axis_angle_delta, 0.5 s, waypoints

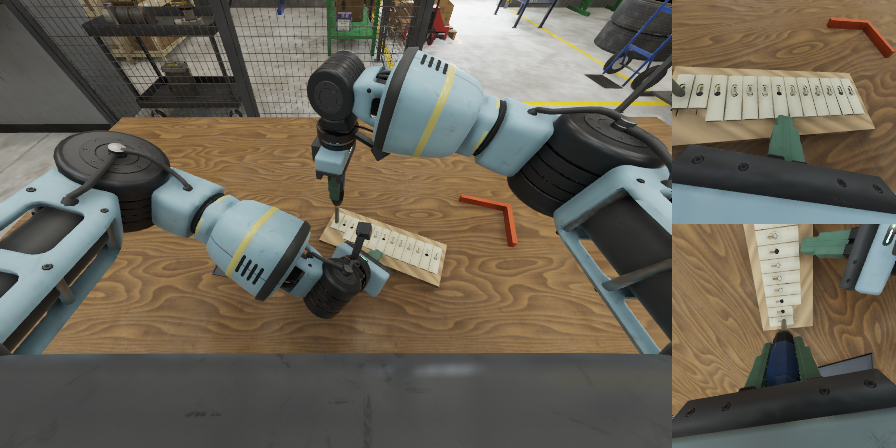R 545 -3 902, 0 0 -100, -96 29 0, 28. L 441 -96 787, 59 -49 -64, -64 -77 0, 0. Base. Head 0 55. Camera 199 0 1260, 58 0 -82, 0 -100 0

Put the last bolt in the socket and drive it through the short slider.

right position: 0.0 0.0 -0.6; rotation: 0.05 0.99 -0.16 0.1; gripper: 0.0
left position: 0.0 0.0 -0.3; rotation: 0.41 0.91 -0.11 0.4; gripper: 0.0
base: 0.0 0.0 0.0
